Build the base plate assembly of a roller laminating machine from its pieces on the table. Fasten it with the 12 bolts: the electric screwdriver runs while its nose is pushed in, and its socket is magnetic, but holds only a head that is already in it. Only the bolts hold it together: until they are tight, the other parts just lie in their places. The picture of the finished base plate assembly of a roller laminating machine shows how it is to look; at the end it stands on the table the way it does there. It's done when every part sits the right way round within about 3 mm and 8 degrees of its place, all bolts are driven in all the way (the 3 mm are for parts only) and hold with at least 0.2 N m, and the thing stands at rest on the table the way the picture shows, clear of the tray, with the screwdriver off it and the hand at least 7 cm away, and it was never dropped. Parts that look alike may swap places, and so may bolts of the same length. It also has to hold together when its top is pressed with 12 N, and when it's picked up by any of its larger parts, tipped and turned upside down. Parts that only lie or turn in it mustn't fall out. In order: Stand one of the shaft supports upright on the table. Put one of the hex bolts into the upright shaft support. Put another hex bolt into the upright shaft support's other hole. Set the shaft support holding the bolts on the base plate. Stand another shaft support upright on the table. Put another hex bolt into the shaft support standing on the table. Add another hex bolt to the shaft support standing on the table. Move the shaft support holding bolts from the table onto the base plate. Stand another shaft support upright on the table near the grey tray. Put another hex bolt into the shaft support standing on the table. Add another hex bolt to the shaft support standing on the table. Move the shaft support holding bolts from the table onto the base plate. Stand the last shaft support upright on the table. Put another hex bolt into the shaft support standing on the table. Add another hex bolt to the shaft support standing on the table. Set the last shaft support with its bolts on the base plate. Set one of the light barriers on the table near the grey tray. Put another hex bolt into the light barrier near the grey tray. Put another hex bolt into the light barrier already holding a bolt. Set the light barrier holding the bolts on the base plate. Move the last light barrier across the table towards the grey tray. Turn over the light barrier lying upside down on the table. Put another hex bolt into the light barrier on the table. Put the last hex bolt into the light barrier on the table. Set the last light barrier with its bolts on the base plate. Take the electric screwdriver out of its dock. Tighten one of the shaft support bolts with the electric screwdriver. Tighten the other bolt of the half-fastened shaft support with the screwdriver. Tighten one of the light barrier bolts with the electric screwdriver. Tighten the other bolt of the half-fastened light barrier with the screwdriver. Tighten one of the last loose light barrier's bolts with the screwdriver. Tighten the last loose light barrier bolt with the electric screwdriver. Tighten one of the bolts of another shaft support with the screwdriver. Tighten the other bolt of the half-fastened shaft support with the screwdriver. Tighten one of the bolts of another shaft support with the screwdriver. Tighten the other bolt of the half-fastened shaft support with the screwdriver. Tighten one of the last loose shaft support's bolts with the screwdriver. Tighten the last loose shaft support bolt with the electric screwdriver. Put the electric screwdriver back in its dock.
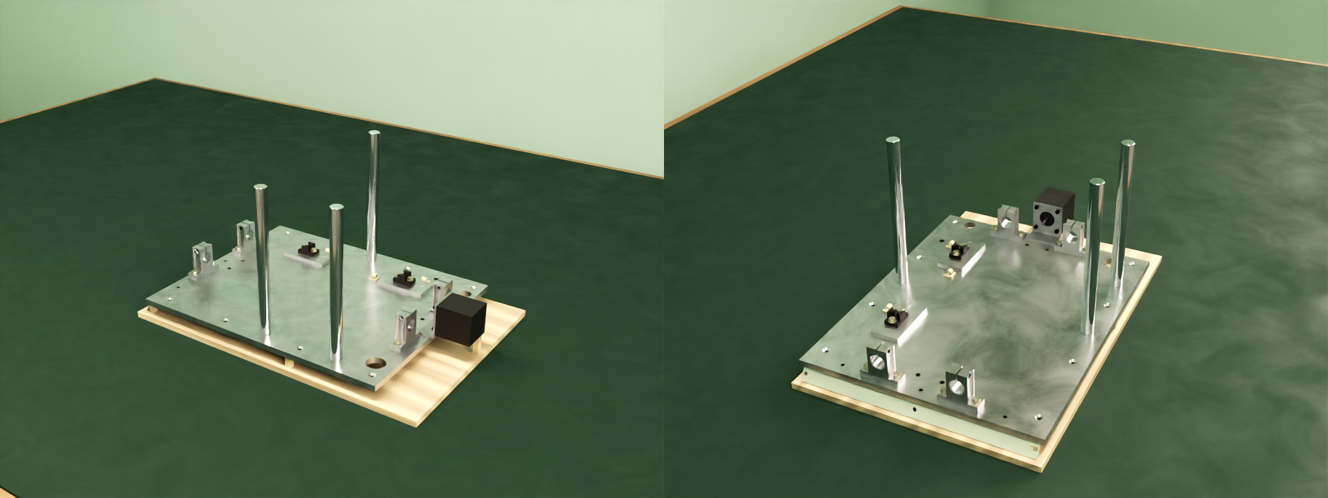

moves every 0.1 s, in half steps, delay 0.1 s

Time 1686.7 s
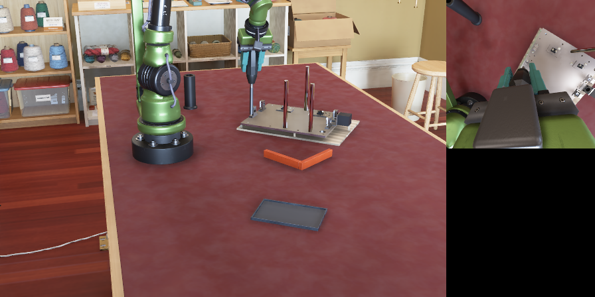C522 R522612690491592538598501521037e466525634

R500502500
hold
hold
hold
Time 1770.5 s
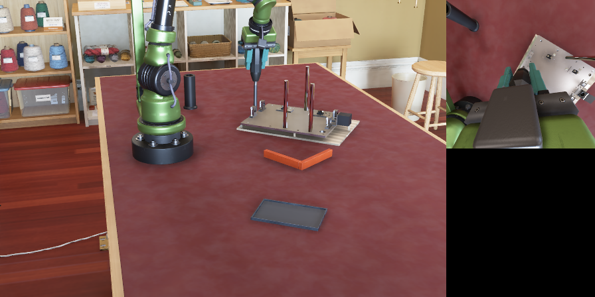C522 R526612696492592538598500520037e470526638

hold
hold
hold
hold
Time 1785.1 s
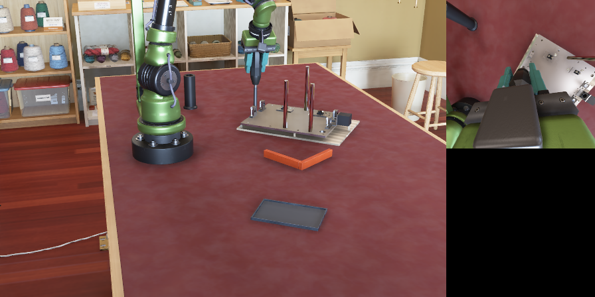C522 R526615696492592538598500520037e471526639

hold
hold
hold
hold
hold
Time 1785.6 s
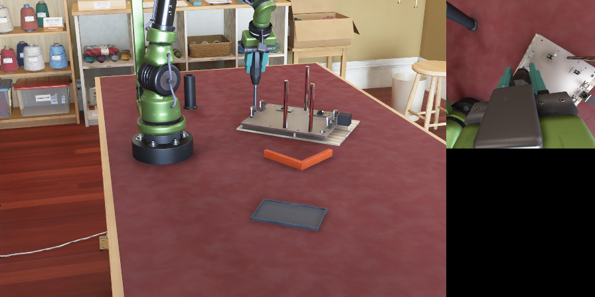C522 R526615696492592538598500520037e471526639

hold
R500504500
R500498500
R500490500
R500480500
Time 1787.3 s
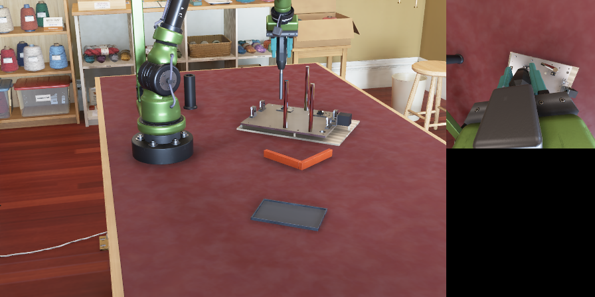C522 R549607710505592538600499491037e483531648

R503500503500502500500
hold
hold
R500500500
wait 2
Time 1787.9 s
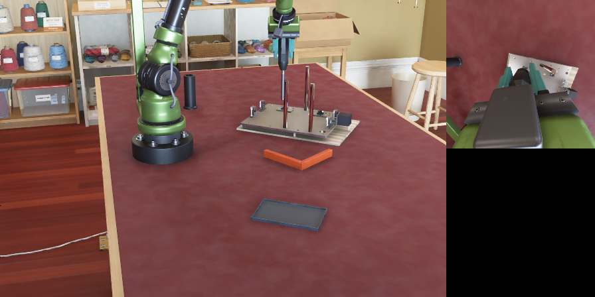C522 R549607710505592538600499490037e484531649

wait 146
R500502497
R499508494
R499510492
R500510490
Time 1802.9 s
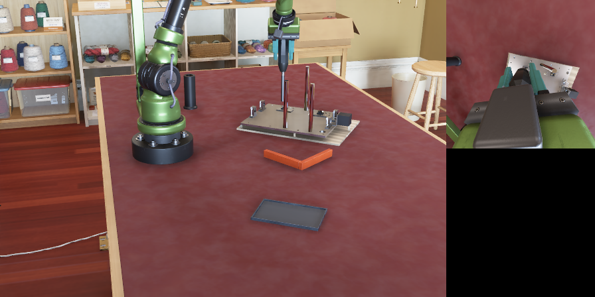C522 R549609709505592538600499491037e484531648

R500510490
R501508493
R501504496
R501502498
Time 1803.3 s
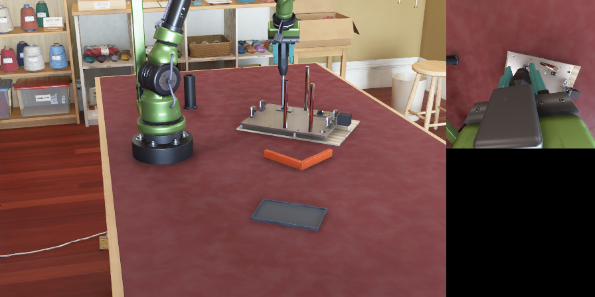C522 R549611708505592538600499491037e484531648

R500502500
R498502499
R500500497
hold
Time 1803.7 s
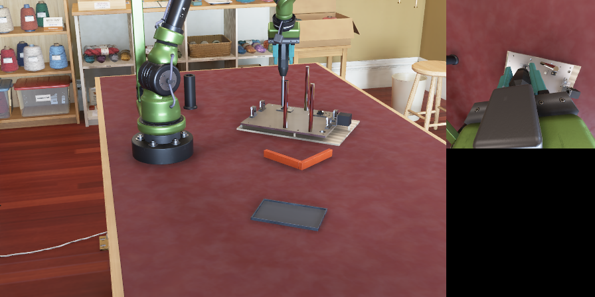C522 R549611708505592538600499490037e484531648

R502500501
hold
hold
hold
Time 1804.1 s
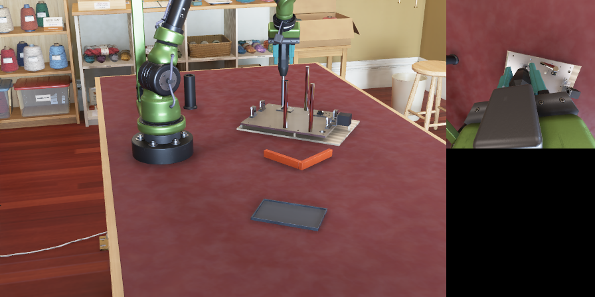C522 R549611708504592538600499491037e484531648

R499502502
R497502500
hold
hold
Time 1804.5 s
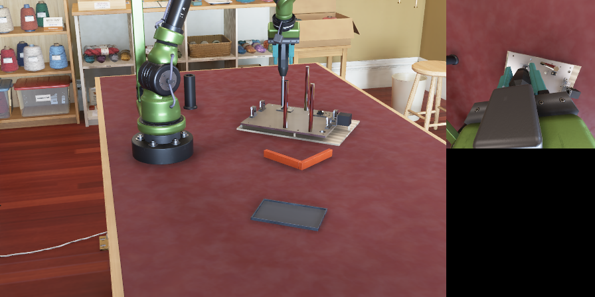C522 R549611708505592538600499490037e484531648

R500500500
hold
hold
hold
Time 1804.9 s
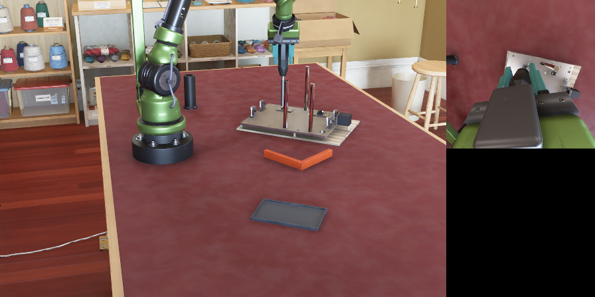C522 R549611708505592538600499491037e484531648

hold
hold
R500502500
hold
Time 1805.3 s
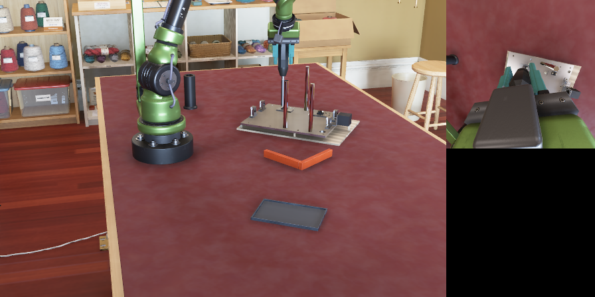C522 R549611708505592538600499491037e484531648

hold
hold
hold
hold
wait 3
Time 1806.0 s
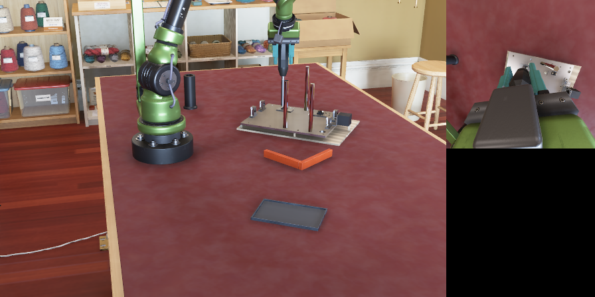C522 R549611708505592538600499490037e484531648

hold
hold
hold
hold
hold
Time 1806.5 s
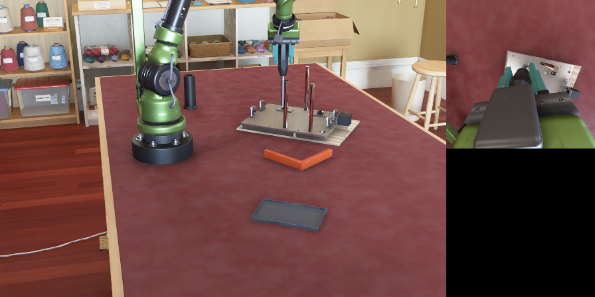C522 R549611708505592538600499490037e484531648

hold
hold
hold
hold
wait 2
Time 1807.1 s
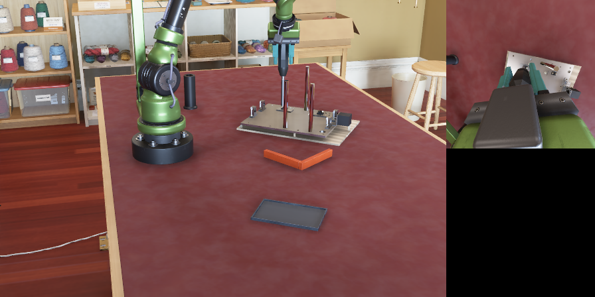C522 R549611708505592538600499490037e484531648

hold
hold
hold
hold
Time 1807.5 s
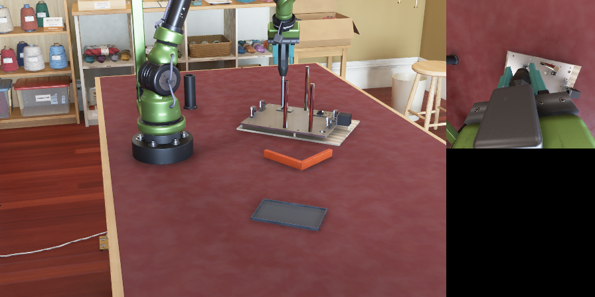C522 R549611708505592538600499490037e484531648

hold
R500500500
R500496500500498500500
R498496499500486500500
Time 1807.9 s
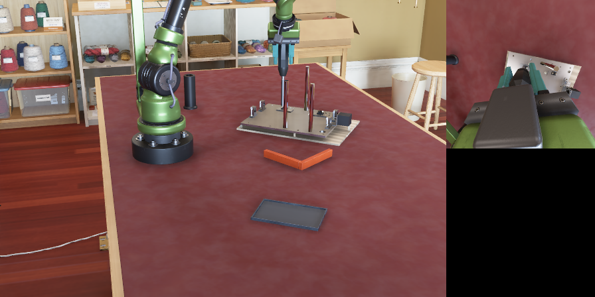C522 R549611708504592538600499491037e484531648

R497496500501472498500
R497496500501464498500
R497496500500462500500
R497498497500462500500
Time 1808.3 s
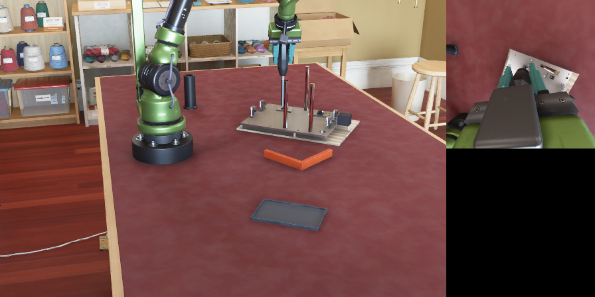C522 R548611708497592539599498511037e487533649

R496498499500464500500
R498498499500478500500
R498500499
hold
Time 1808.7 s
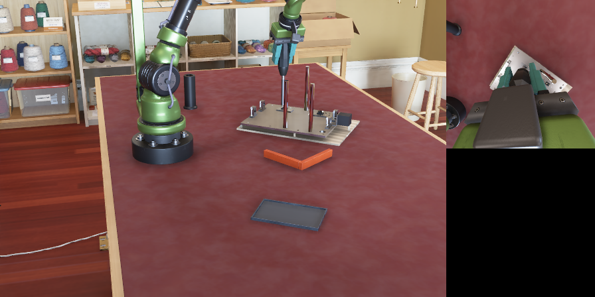C522 R547611707489592537595499532037e490534649

R501500498500500500500
hold
R502500501
hold
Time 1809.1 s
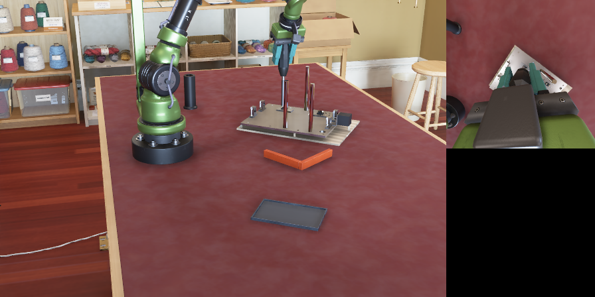C522 R548611707489592537595499532037e490534649

R499500502
R497500500
hold
hold
